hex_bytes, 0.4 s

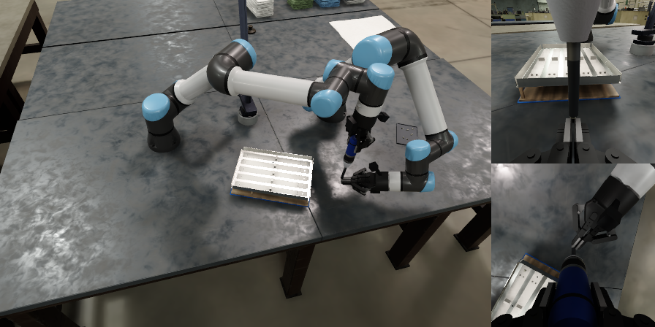R 383 810 824, -2 100 0, 35 1 -94, 38. L 404 1011 816, -92 30 25, 27 0 96, 2. Camera 1076, 0 74 67, 100 0 0

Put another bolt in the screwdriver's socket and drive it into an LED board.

7F27FE8057EA7FE257FF2800800800800800800FFF
